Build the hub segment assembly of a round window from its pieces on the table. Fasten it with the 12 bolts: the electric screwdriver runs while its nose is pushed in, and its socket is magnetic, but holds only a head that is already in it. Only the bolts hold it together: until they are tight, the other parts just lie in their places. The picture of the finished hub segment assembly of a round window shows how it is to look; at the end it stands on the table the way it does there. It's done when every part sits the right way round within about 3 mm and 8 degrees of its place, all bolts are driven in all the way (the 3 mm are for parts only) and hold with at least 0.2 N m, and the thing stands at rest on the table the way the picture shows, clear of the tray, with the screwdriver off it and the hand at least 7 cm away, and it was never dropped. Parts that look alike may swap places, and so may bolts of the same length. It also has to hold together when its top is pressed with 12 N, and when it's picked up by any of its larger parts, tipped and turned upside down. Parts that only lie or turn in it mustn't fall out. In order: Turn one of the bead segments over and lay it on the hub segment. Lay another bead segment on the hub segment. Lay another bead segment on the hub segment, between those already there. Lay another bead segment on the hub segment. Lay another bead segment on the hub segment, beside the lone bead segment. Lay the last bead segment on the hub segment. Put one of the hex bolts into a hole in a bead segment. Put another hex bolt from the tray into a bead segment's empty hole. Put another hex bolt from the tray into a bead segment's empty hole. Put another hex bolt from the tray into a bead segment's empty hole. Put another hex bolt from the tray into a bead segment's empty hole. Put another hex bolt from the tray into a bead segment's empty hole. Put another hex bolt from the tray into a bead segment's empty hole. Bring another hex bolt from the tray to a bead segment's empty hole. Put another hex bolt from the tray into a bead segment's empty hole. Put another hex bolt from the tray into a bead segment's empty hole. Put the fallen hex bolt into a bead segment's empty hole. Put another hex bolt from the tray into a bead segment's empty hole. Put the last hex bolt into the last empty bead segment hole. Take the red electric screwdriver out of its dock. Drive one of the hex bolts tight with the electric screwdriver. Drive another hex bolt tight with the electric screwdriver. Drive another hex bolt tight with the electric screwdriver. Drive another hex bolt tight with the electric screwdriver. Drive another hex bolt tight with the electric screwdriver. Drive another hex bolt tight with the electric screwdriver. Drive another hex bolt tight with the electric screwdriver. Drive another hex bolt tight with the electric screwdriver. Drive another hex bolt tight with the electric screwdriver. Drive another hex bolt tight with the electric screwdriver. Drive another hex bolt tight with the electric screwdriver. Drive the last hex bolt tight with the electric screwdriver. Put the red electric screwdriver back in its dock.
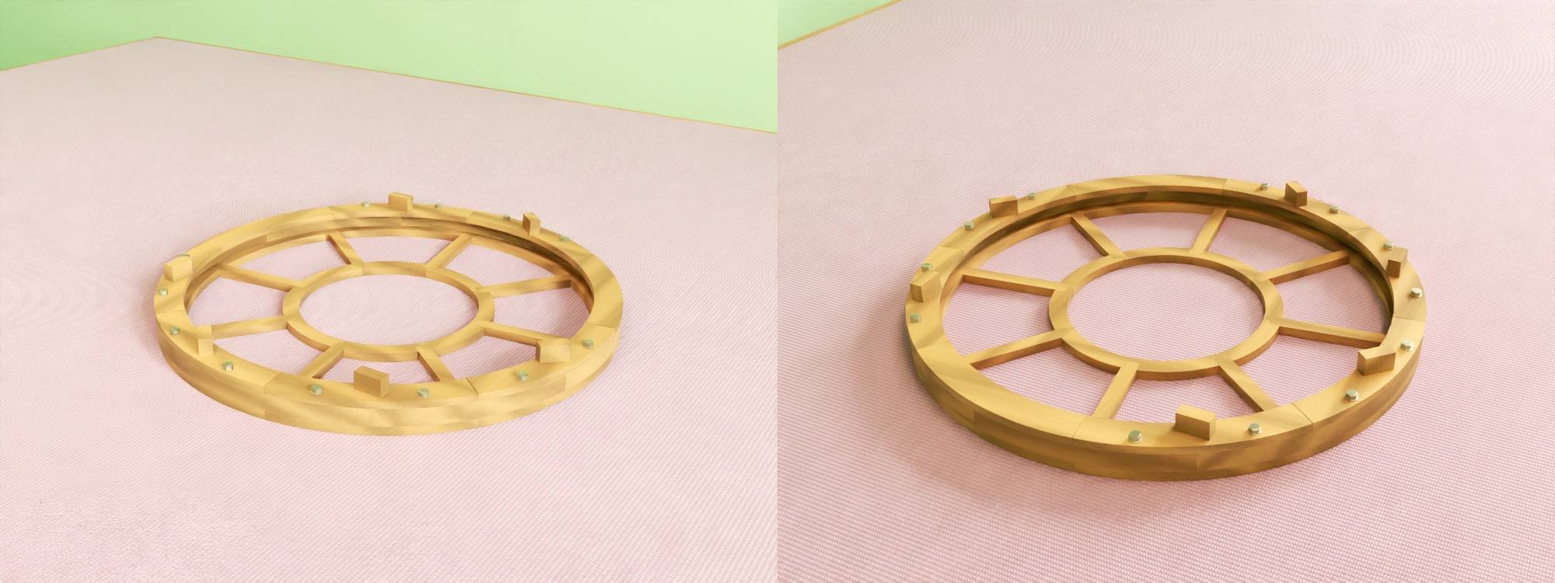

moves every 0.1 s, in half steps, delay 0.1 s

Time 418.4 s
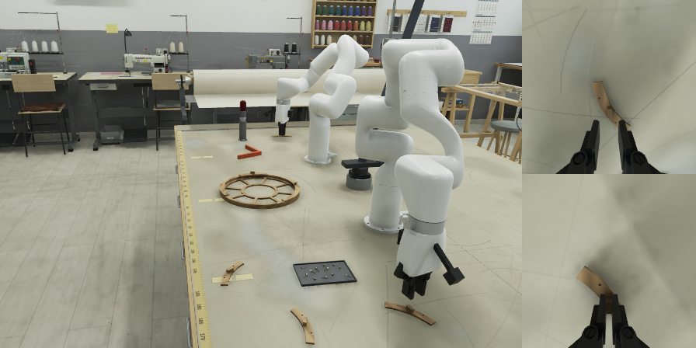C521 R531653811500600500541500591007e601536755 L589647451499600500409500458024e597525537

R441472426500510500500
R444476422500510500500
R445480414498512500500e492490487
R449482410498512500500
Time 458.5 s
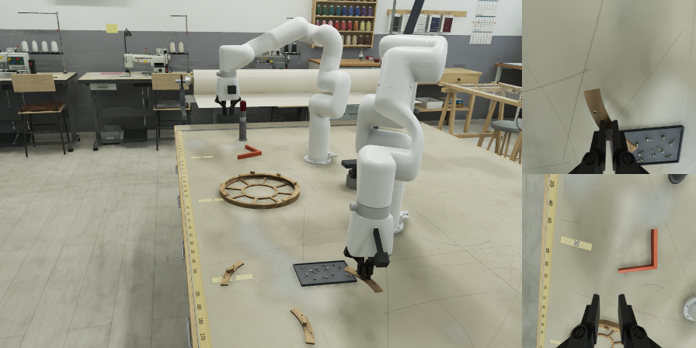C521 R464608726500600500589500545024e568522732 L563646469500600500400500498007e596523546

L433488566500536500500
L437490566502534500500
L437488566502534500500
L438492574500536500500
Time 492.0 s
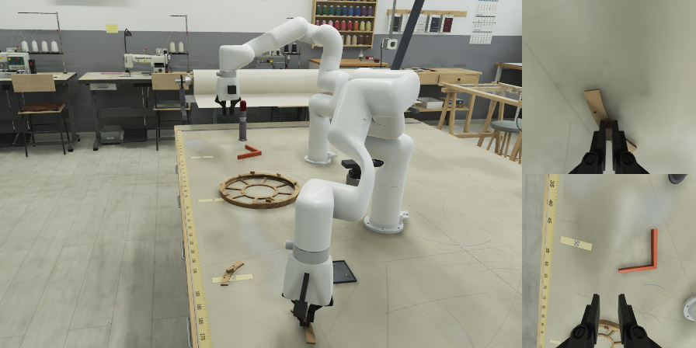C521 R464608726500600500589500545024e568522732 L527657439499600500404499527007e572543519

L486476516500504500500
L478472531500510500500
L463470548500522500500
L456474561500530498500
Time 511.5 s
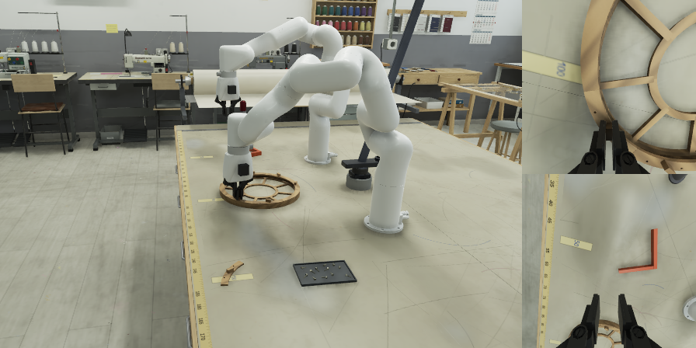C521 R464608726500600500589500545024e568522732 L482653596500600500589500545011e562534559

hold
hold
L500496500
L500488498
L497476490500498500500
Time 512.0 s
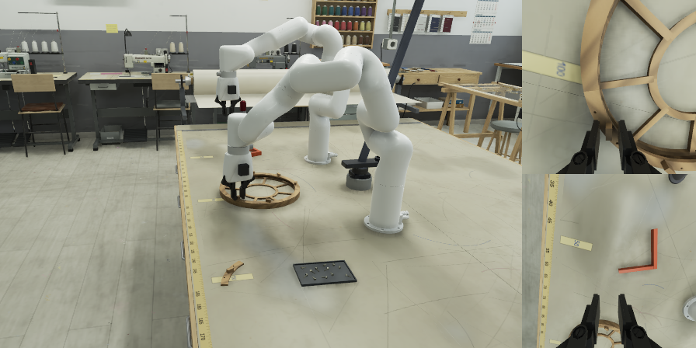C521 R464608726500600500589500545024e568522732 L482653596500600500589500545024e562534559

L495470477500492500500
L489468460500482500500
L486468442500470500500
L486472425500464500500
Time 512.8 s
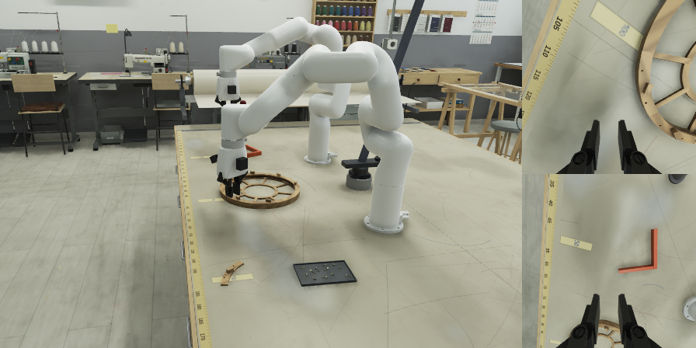C521 R464608726500600500589500545024e568522732 L478641575500600500569500573024e569530556

L490486412500458500500
L491488416500460500500
L494492412500460500500
L498496413502462498500
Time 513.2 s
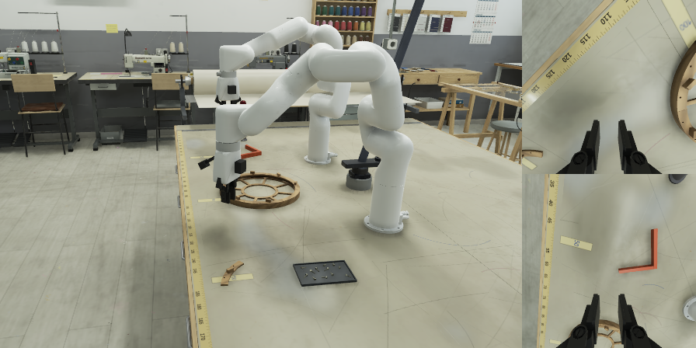C521 R464608726500600500589500545024e568522732 L475638556500600499544501590024e571529553

L496494413500462500500
L498494407500460500500
L504496410500460500500
L507498406500458500500
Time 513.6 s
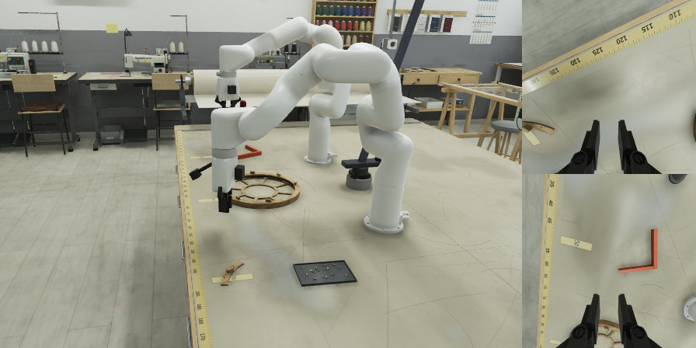C521 R464608726500600500589500545024e568522732 L475637537500600500516500599024e570530549

L508500410500460500500
L510502413500460500500
L510506413500460500500
L511508415500460500500
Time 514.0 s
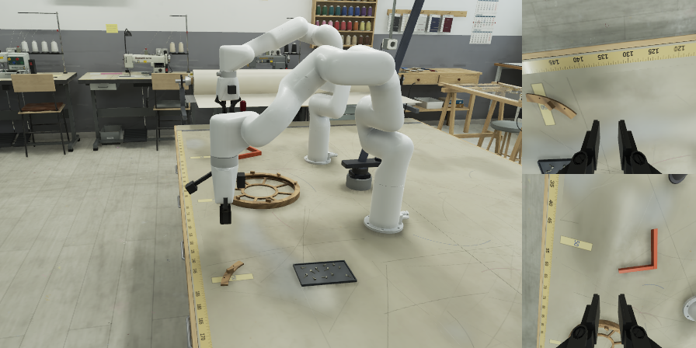C521 R464608726500600500589500545024e568522732 L477637517500600500486500599024e569531545

L513510419500458500500
L515510417500458502500
L516518425500460500500
L514522437500462500500
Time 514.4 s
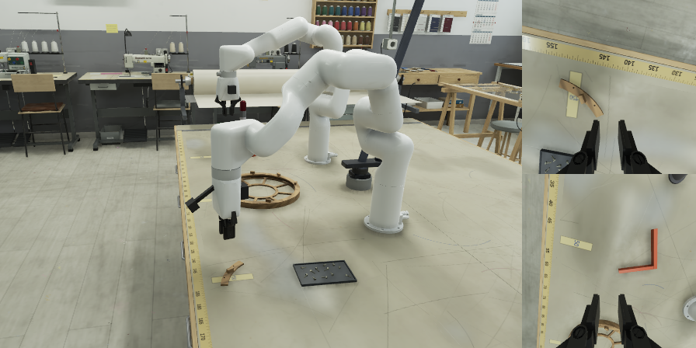C521 R464608726500600500589500545024e568522732 L479639500500600501456499590024e567534540

L509522451500468500500
L506522471500480500500
L504520484
L503516490
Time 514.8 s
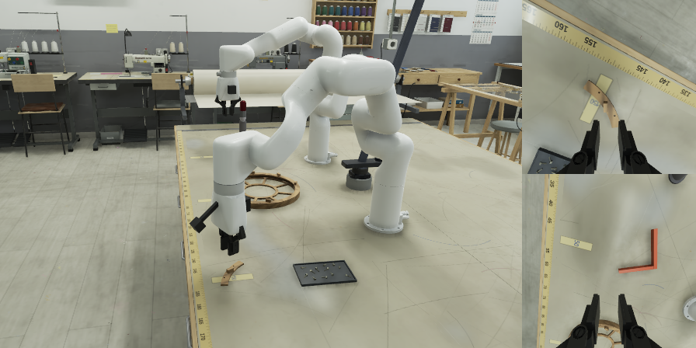C521 R464608726500600500589500545024e568522732 L482644489500600501437499578024e565537537

hold
hold
hold
L500500500
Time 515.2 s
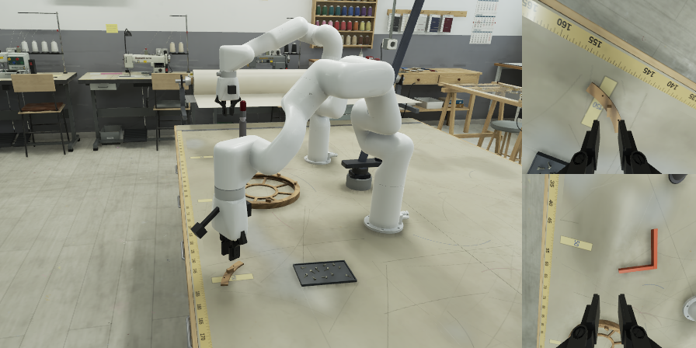C521 R464608726500600500589500545024e568522732 L482646488500600501437499577024e564538536

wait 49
L500508500
L500520500
L500532500
L498532500
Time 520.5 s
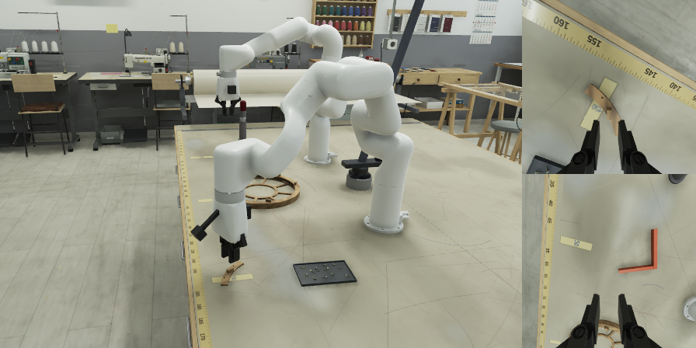C521 R464608726500600500589500545024e568522732 L482649488500600501437499577024e563538536

L498530498
L498526498498500502500
L500522500
L500516502
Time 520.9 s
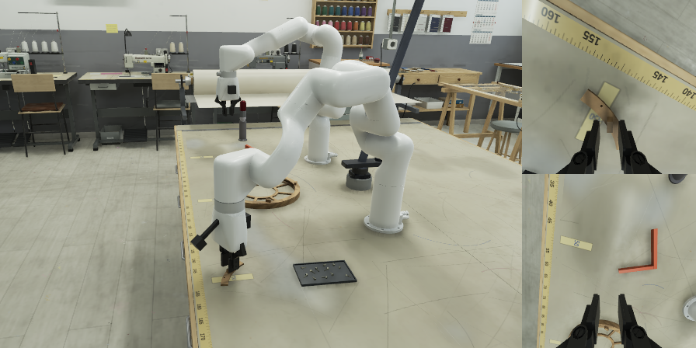C521 R464608726500600500589500545024e568522732 L482655487500600500436500577024e561541534

L500512500
hold
L500504500
L500502500500500500476
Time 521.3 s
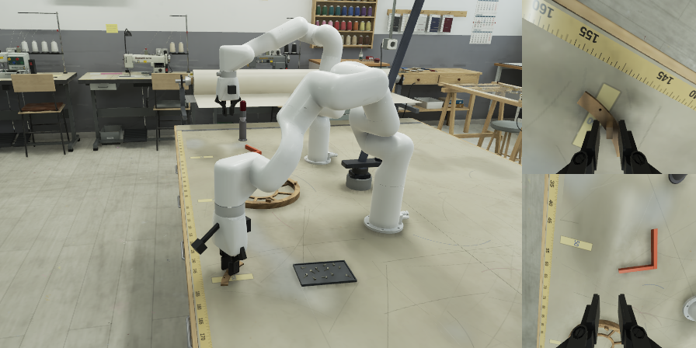C521 R464608726500600500589500545024e568522732 L482657487500600500437500577024e560542534

hold
hold
hold
hold
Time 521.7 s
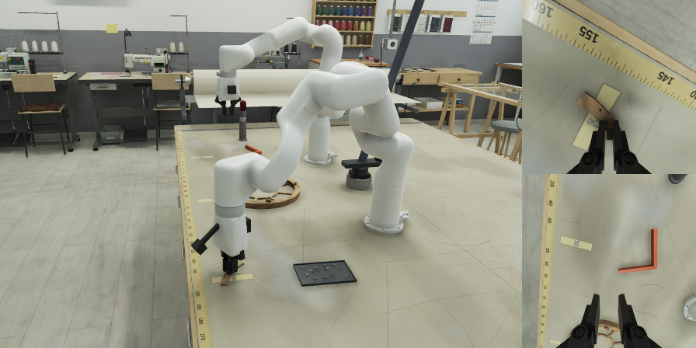C521 R464608726500600500589500545024e568522732 L482658488500600500437500577007e560542534

hold
hold
hold
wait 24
L500494502
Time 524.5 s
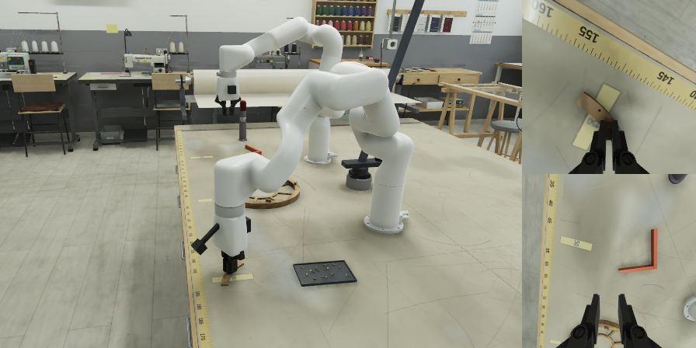C521 R464608726500600500589500545024e568522732 L482658488500600500437500577007e560542534

L497488504
L492478513
L488472527
L479466548500502500500
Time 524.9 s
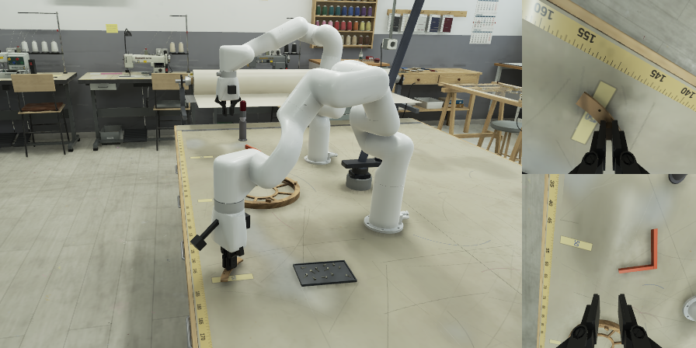C521 R464608726500600500589500545024e568522732 L481654489500600500436499577007e561541535

L473470567
L468474585500504500500
L468476589500506500500
L469478593
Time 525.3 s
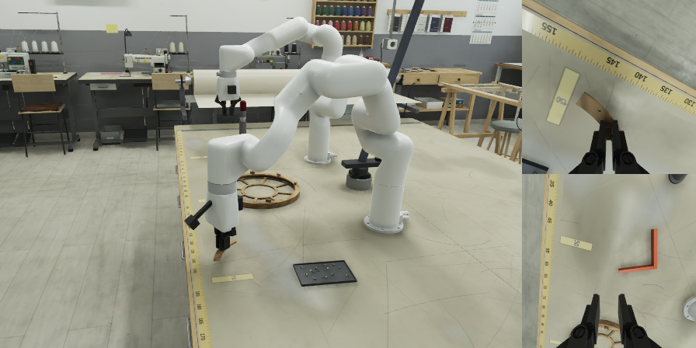C521 R464608726500600500589500545024e568522732 L475648504499600500438499579007e562538540

L471482595500504498500
L473486599500504498500e499494522
L475488599500504500500
L476490606500504500500
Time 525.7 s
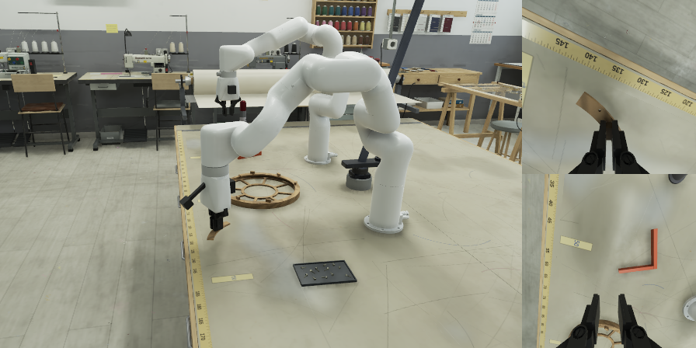C521 R464608726500600500589500545024e568522732 L469645525500600500440500580007e562536546

L478492604500504500500
L480492600500504500500
L483492599500504500500
L486494601500504500500
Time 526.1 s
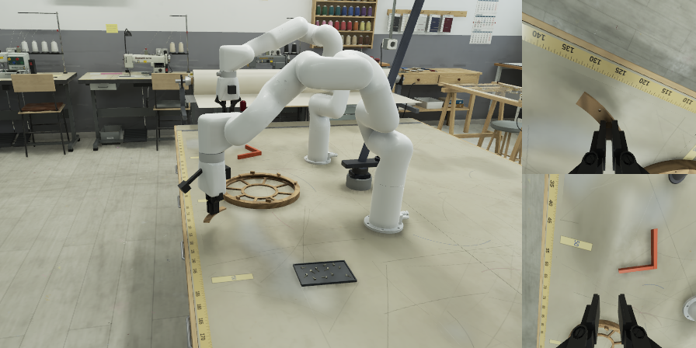C521 R464608726500600500589500545024e568522732 L464642547500600500443500582007e561535552

L488496601500504500500
L490496602500504500500
L494496604500504500500
L496496602500504500500
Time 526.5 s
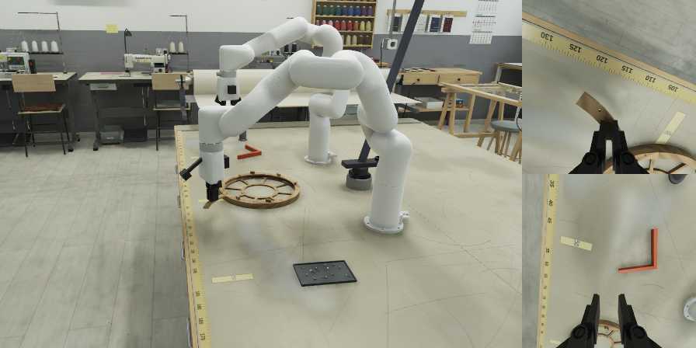C521 R464608726500600500589500545024e568522732 L462642569500600500445500584007e559536558

L497496600500504500500
L501500601500504500500
L501502599500504502500
L503500595500504502500
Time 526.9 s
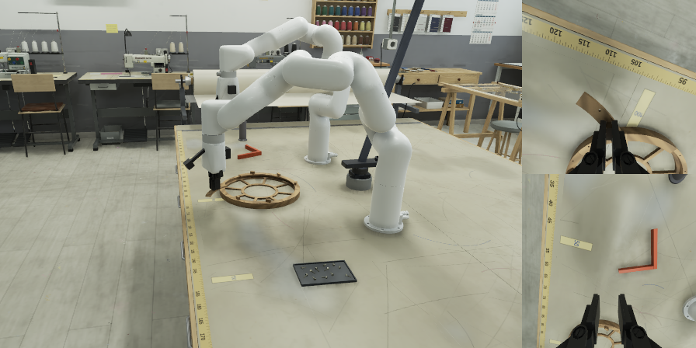C521 R464608726500600500589500545024e568522732 L462641591500600500448500585007e557538564

L507500596500504500500
L511502600500504500500
L512506603500504500500
L515508601500504500500
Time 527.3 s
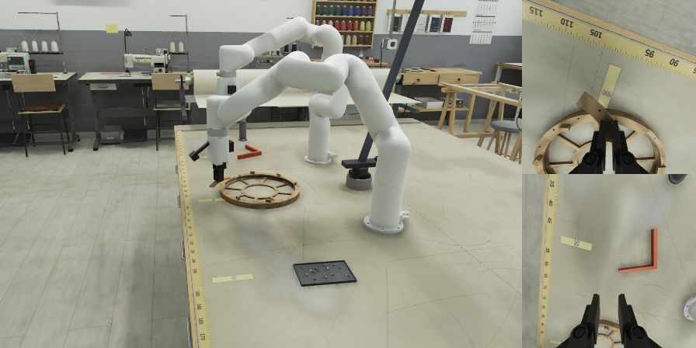C521 R464608726500600500589500545024e568522732 L464642612500600500450500587007e555540571

L517510601500504500500
L519512595500506502500
L520516589
L520518579500504500500
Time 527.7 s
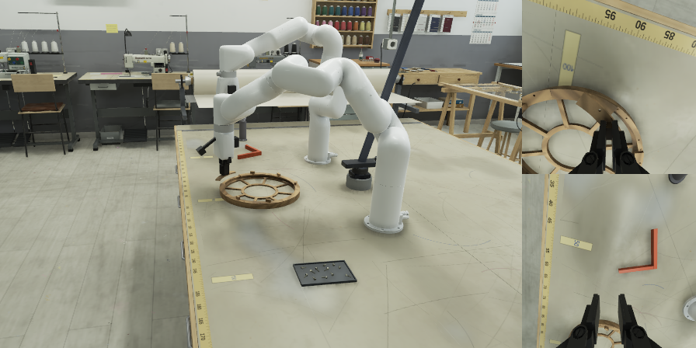C521 R464608726500600500589500545024e568522732 L467644633500600500453500588007e552545579

L516520563500504500500
L509522540
L505520521
L503514508
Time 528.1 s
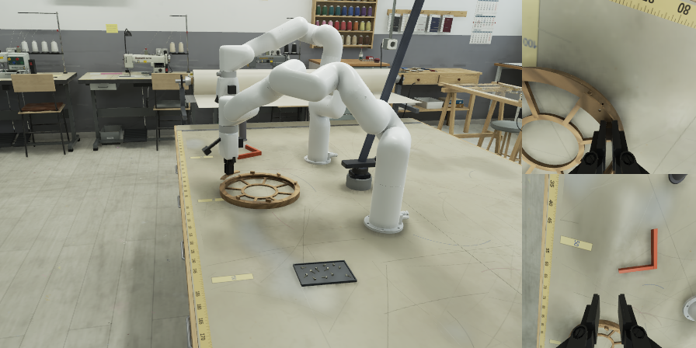C521 R464608726500600500589500545024e568522732 L471649645500600500455500589007e551549585

hold
L502504502
hold
hold
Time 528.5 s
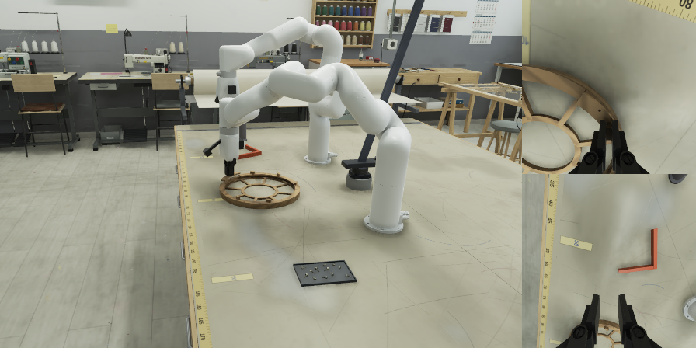C521 R464608726500600500589500545024e568522732 L471650645500600500455499589007e550550586

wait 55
L500506500500502498500
L500510500
L500512498
L498508500
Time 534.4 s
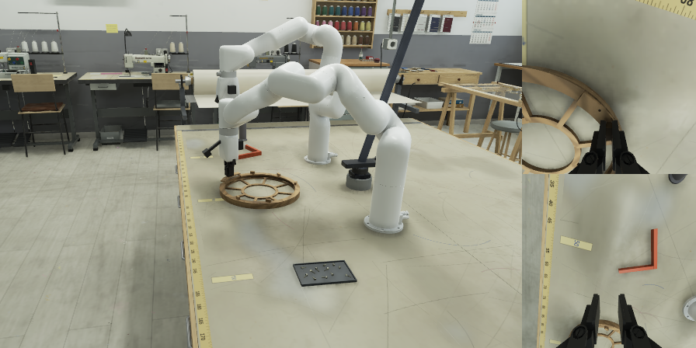C521 R464608726500600500589500545024e568522732 L471651645501600500455500590007e550551586

L500506500
hold
L502502498
hold
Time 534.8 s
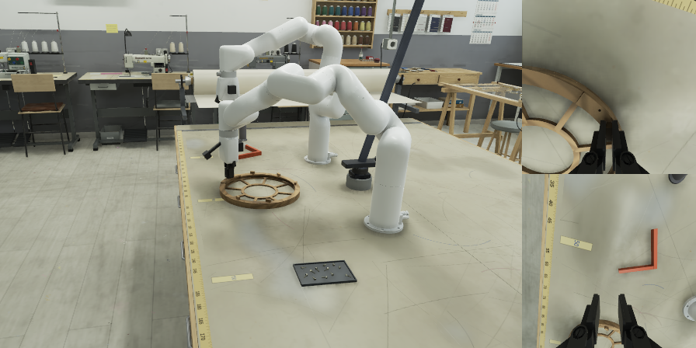C521 R464608726500600500589500545024e568522732 L471652645501600500455500590007e549551586

L503502496
hold
L502500500
L502504500
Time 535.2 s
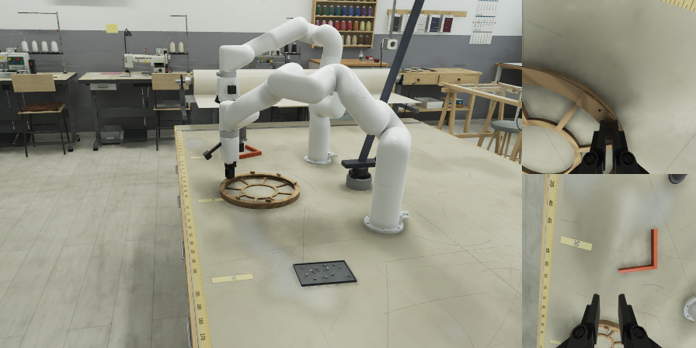C521 R464608726500600500589500545024e568522732 L471653645500600500455500590007e549551586

L500506500
L500506500
L500508500
L502510500
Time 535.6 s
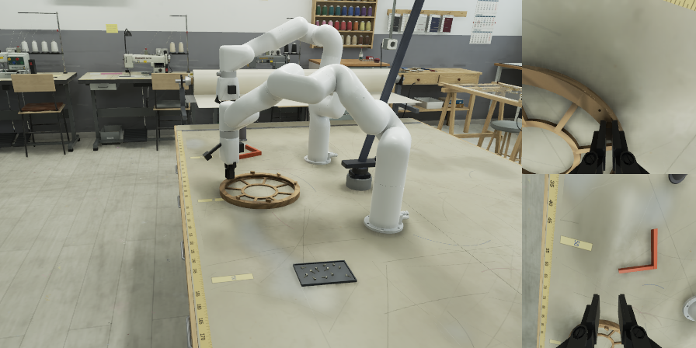C521 R464608726500600500589500545024e568522732 L471653645500600501455500589007e549551586

L502512500
L500500500
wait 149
L502500500500500500517
hold
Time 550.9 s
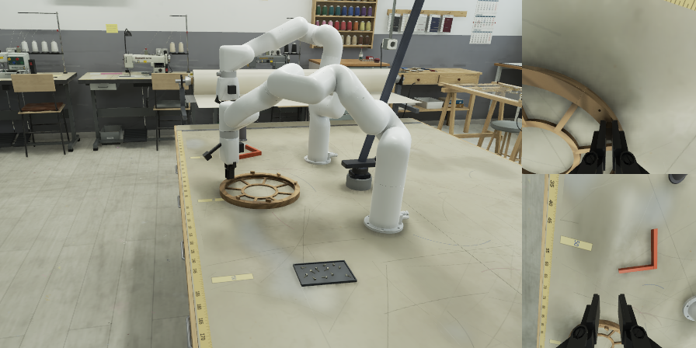C521 R464608726500600500589500545024e568522732 L471653645500600500455500590007e549551586

hold
hold
hold
hold
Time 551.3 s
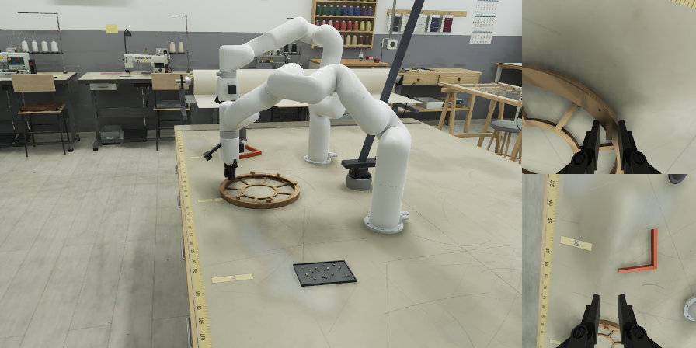C521 R464608726500600500589500545024e568522732 L471653645500600500455500590024e549551586

L500498498
L501490496
L499482490
L497476475500494500500
L498478455500486500500
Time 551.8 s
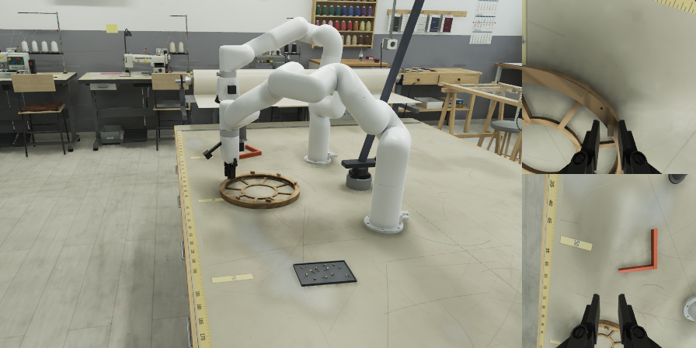C521 R464608726500600500589500545024e568522732 L471651644500600501455500590024e550550585

L496478439500474500500
L497482429500464500488
L502484422500460498500
L505486416500458498500
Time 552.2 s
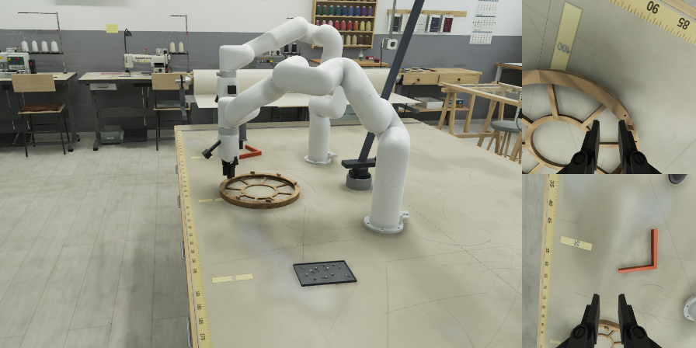C521 R464608726500600500589500545024e568522732 L471647632500600500441499580024e554544580

L503486416500458500500
L507490416500458500500
L508490410500458500500
L510488411498460500500
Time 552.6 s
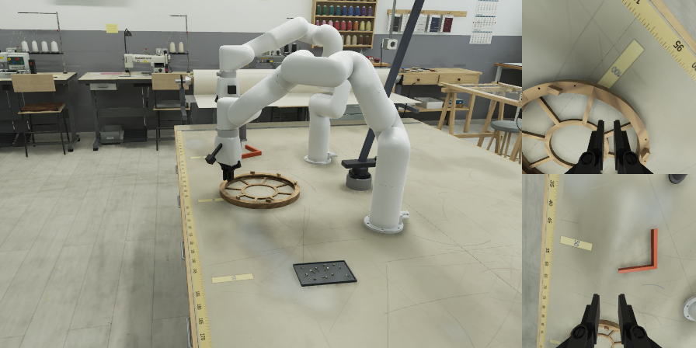C521 R464608726500600499589500545024e568522732 L472644614500600501418499558012e559537574

L514490411496460501500
L513494415492460503500
L518496412490460503500
L518496412490462503500
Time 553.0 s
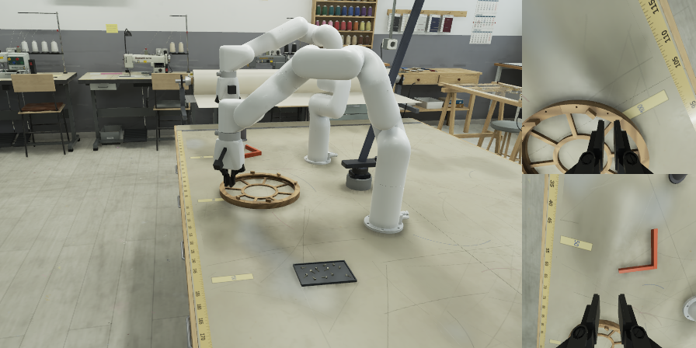C521 R464608726500600500589500545024e568522732 L475642595499600497405500530012e565532570

L520496412488462502500
L525498417486462500500
L527496417486462500500
L530498413486462498500
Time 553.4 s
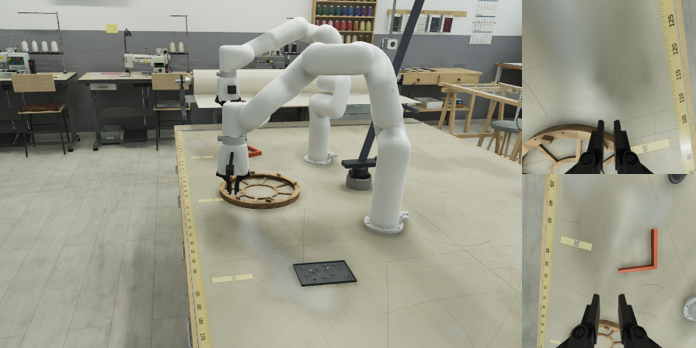C521 R464608726500600500589500545024e568522732 L479641577499599488400499502012e571529568

L533500418484462496500
L535500418484462496500
L534500424484466496500
L539502422483466494500
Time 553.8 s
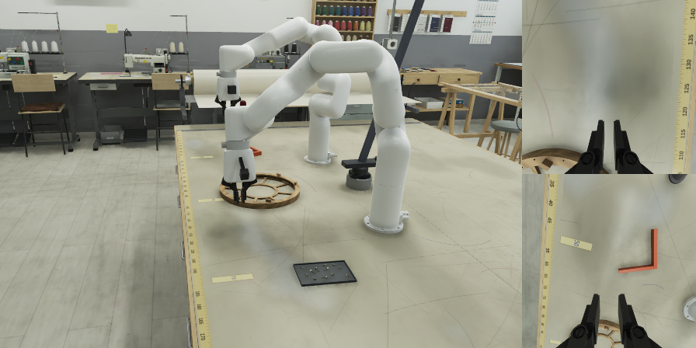C521 R464608726500600500589500545024e568522732 L486641559505598479403500474012e574527565

L541506421483466492500
L541504419483466492500
L543504421483466490500
L547504424483468488500
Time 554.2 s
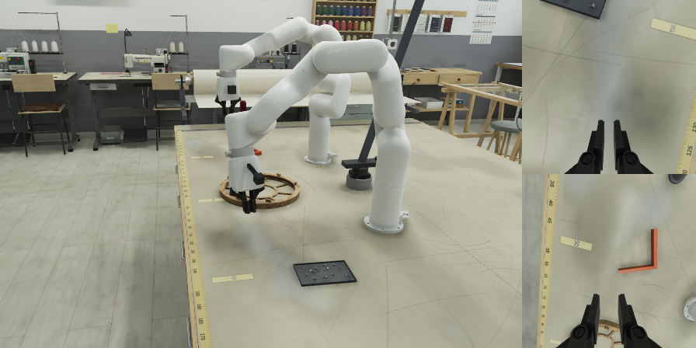C521 R464608726500600500589500545024e568522732 L495642541517594470413499450012e574527564

L549502422483470488500
L551502424484470486500
L551504424484472484500
L555504423484476484500
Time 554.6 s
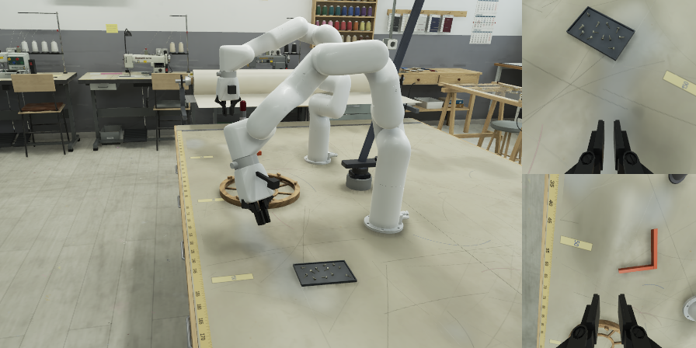C521 R464608726500600500589500545024e568522732 L505642525533588465427500432012e572528562

L557504425484486484500
L559506425482492481500
L566512426483496478500
L564514432483500478500
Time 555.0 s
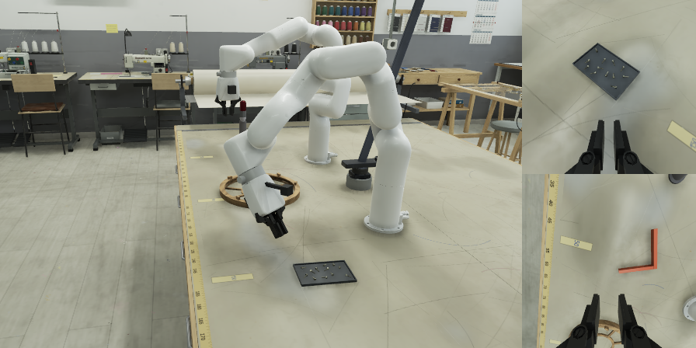C521 R464608726500600500589500545024e568522732 L517643509548578460436499423012e568530560

L563518438481502477500
L558520443483502479500
L548522456486500482500
L535522468488500486500
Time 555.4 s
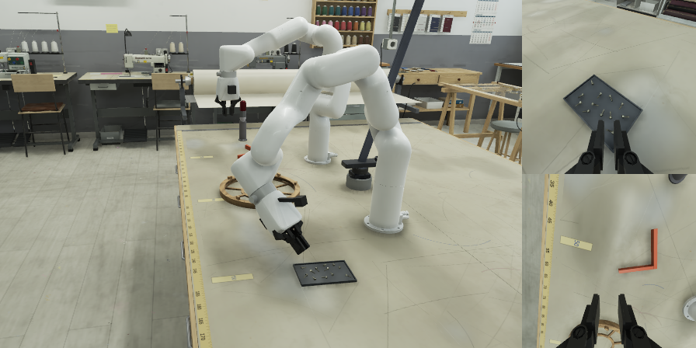C521 R464608726500600500589500545024e568522732 L531647495559564451436500423012e562533560

L518522484
L507516491
L503510496
hold
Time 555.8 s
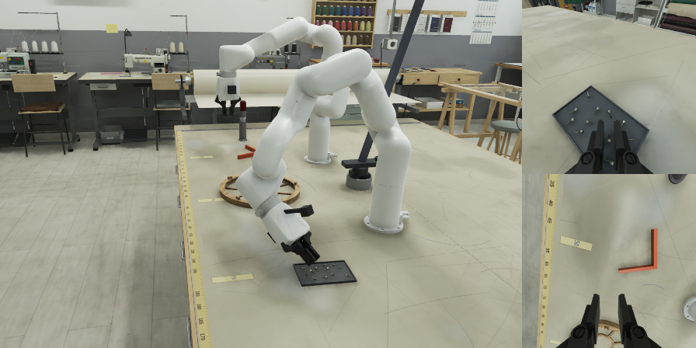C521 R464608726500600500589500545024e568522732 L536651490563557448436500423012e558537559

L500500502
hold
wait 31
L500502500
L500506500500496500500
